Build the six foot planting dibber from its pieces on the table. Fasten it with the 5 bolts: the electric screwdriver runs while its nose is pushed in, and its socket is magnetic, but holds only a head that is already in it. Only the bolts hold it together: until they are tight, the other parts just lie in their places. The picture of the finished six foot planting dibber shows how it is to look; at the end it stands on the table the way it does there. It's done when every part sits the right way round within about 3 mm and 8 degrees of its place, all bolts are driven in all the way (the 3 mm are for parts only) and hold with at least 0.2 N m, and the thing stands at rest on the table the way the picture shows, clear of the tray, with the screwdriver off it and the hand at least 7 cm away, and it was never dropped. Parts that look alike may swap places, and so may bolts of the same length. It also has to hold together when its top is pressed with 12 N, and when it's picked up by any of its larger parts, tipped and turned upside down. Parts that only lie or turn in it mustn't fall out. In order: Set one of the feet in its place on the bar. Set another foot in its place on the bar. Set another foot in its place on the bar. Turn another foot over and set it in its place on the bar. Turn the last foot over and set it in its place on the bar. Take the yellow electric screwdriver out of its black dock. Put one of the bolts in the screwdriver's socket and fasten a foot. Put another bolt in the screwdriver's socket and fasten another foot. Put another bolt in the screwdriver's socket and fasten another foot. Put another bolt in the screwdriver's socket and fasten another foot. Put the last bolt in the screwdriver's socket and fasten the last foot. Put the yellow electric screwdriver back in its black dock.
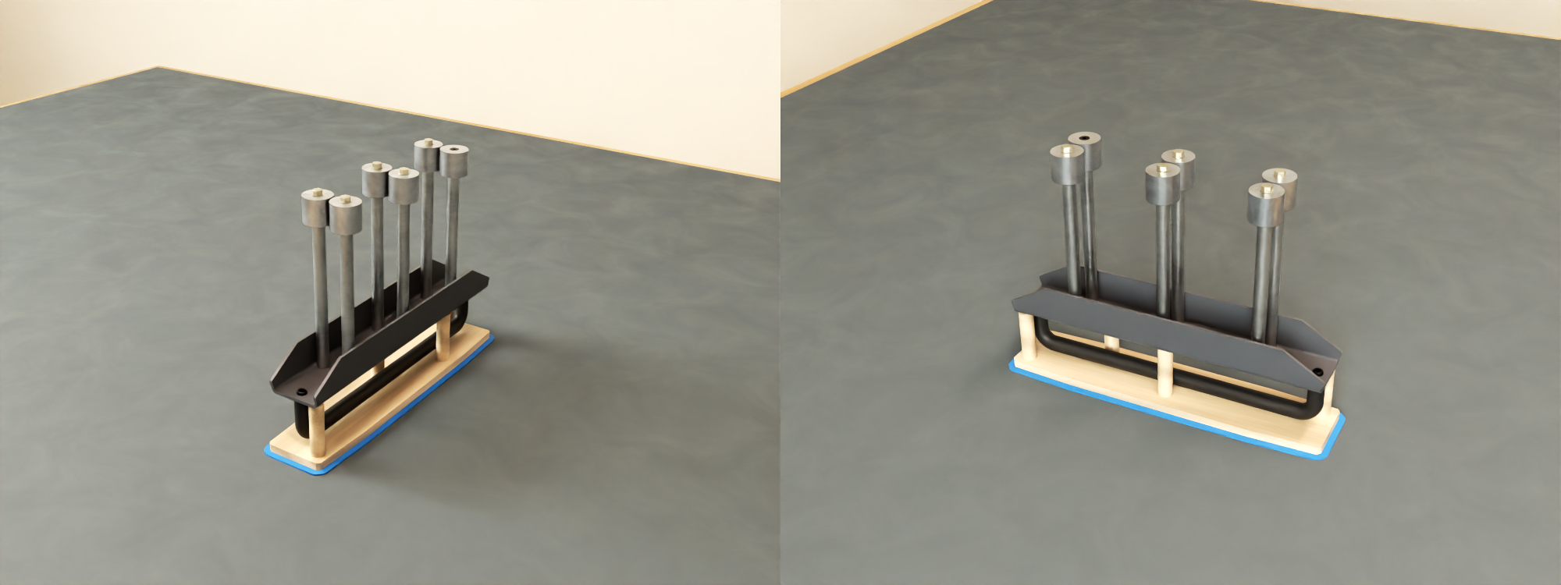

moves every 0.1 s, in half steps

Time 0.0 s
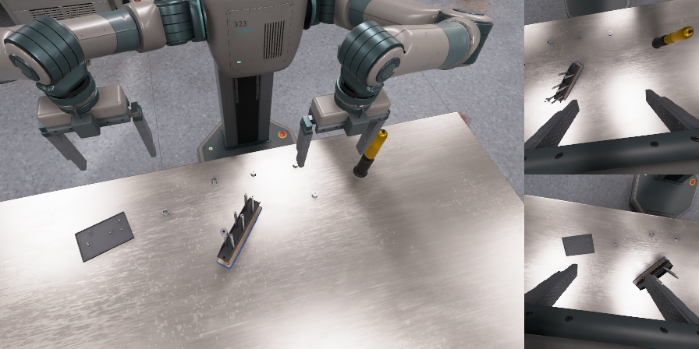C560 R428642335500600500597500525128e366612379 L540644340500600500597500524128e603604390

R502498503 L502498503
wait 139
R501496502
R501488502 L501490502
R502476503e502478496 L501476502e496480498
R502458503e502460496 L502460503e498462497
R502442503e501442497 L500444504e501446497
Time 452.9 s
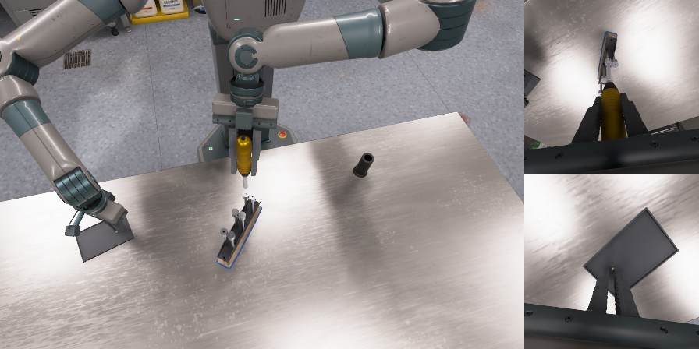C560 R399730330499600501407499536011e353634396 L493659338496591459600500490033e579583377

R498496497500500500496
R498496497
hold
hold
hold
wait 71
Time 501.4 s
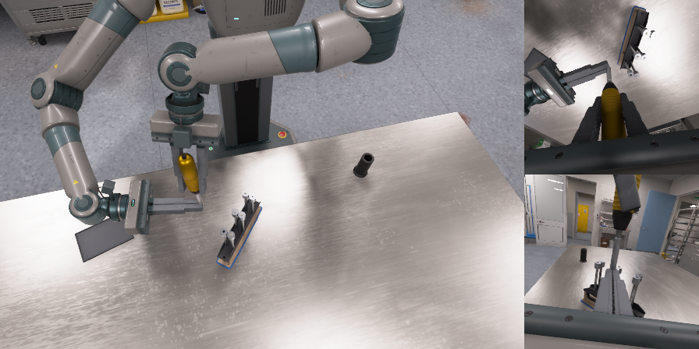C560 R466686329599509507507500400001e366663401 L465658326497591458599499490033e550588374

hold
hold
hold
hold
hold
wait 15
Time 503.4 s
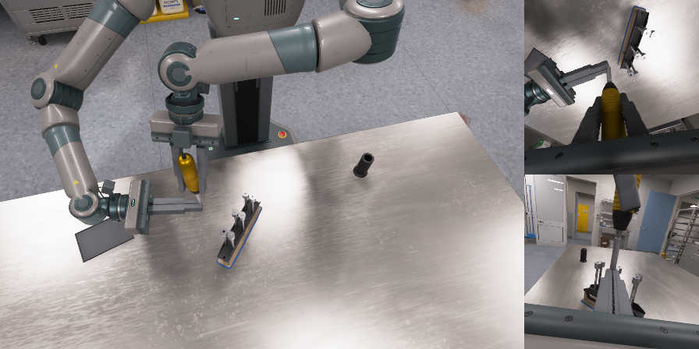C560 R466686329599509507507500400001e366663401 L465658326497591458599499490033e550588374

hold
hold
hold
hold
hold
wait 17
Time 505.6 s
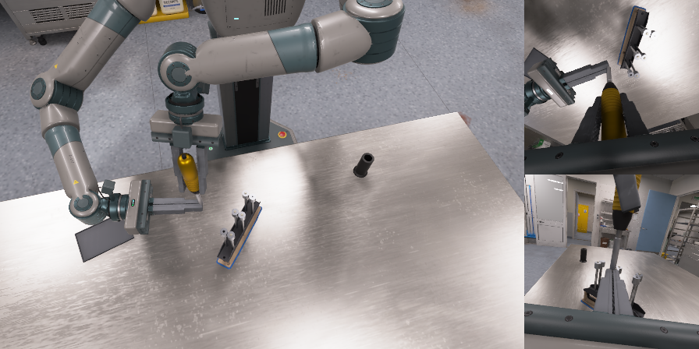C560 R466686329599509507507500400001e366663401 L465658326497591459599499490033e550588374

hold
hold
hold
hold
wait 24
R502498503500500500514
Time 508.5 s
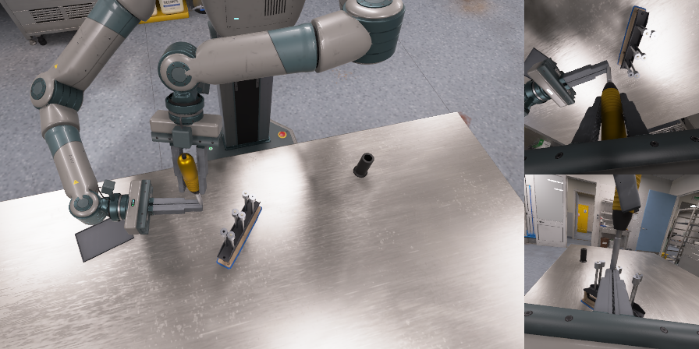C560 R466686329599509507507500400002e366663401 L465658326497591458599499490033e550588374

R502498503500500500513
hold
hold
L504492502
R499496503 L504486502
R492496502 L504480502
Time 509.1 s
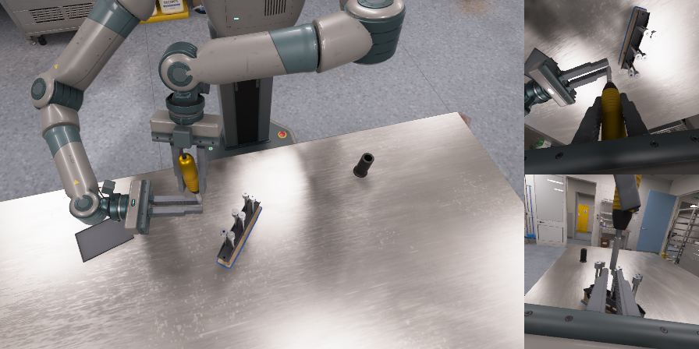C560 R467686330599509507507500400014e366663401 L465658326496591459599500490033e550588374

R480496502 L502474503
R474488504499500503500 L509476507
R477466504499502510500 L526482513
R480448505495502524500 L551490519
R472440507490504543500 L577494524
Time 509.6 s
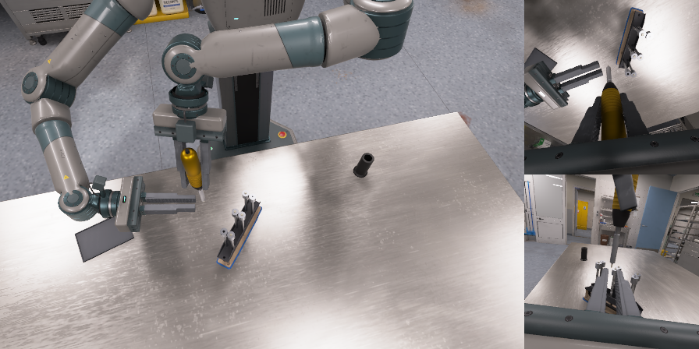C560 R462682330599514507507500400014e361657402 L468654327496591459599500490033e554586374

R460446507489506560500 L598498528
R453454507486508571500 L608502529
R452464510485508574500 L606508530
R454468509486506575500 L593514528
R453470507486508575500 L576518527
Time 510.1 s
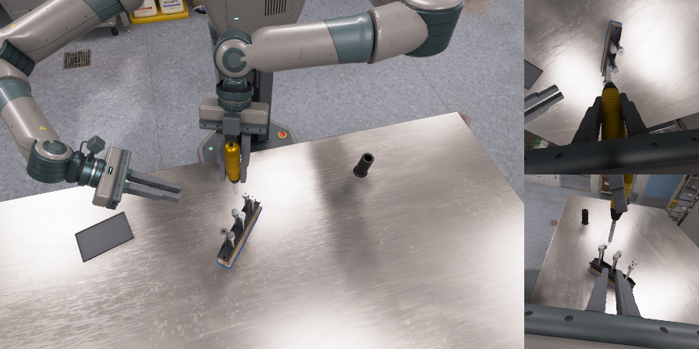C560 R453673331581559499504493400014e349631401 L489656332496591458599500490033e575586376

R452470505485508576500 L560516523
R449474507484508575500 L543510518
R445480509482508576500 L526502513
R442486509484510572500
R443490506486508562500
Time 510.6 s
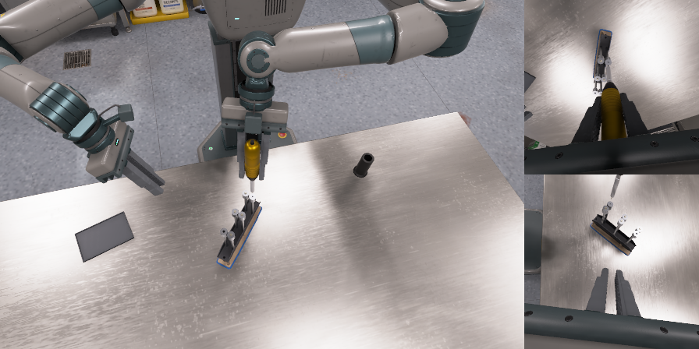C560 R442669333539591487505484401014e351622394 L498658335496591459599500490033e583587377

R453494502489506548500
R472496503494504529500
L502496503
hold
hold
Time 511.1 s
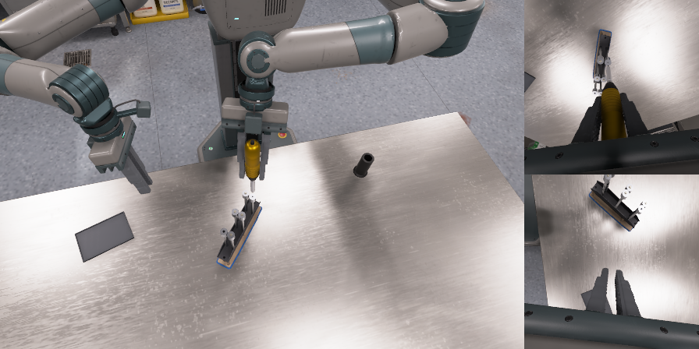C560 R436668332518597481505480402014e354622390 L498658335496591459600500490033e583587377

hold
hold
hold
hold
hold
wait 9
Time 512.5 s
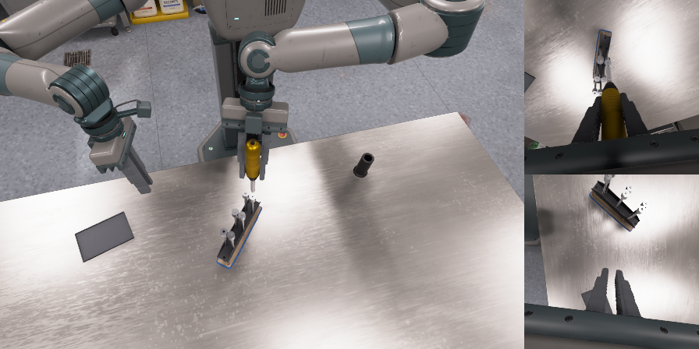C560 R436668333518597481505480402014e354622390 L498658335496591459600500490033e583587377

hold
hold
hold
hold
hold
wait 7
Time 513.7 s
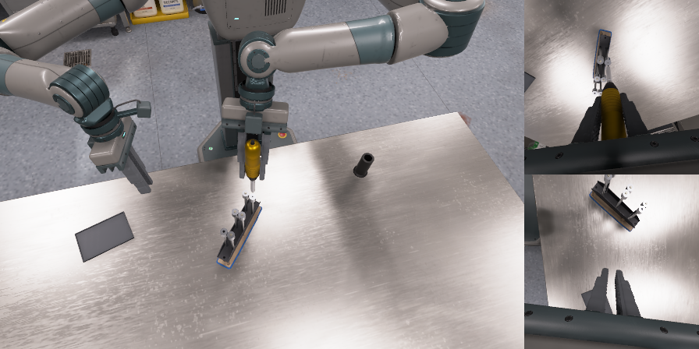C560 R436668333518597481505480402014e354622390 L498658335496591459600500490033e583587377

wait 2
L502498503
L500502504
L500508504
L500510504
L500512504
L503510505
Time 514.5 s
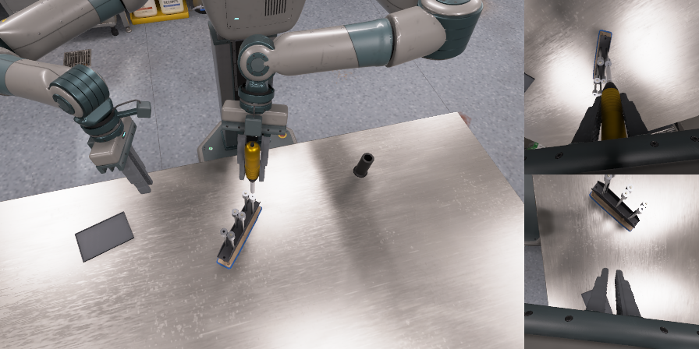C560 R436668333518597481505480402014e354622390 L498661335496591459600500490033e583588377

L503508505
L504508502
L504506502
L503506501
L501504502
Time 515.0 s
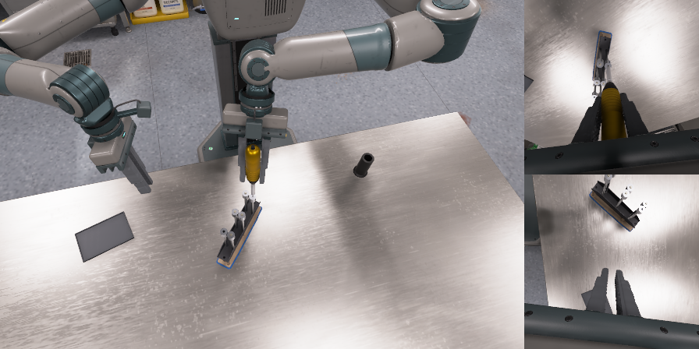C560 R436668333518597481505480402014e354622390 L498663335496591459599500490033e583590377

L501502502
L502500503
L502500503
L502500503
L502496503
hold
